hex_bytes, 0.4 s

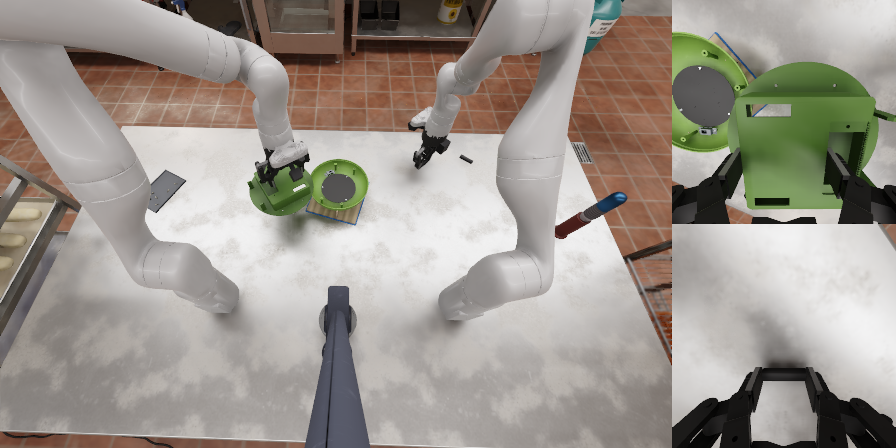R 309 773 637, 0 100 0, 75 0 67, 47. L -138 634 464, -1 100 0, -85 -1 -53, 80. Camera 805, 0 90 44, 100 0 0

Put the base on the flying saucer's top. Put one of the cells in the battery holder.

8008008008008008008ED85F5058018027FBD2B391
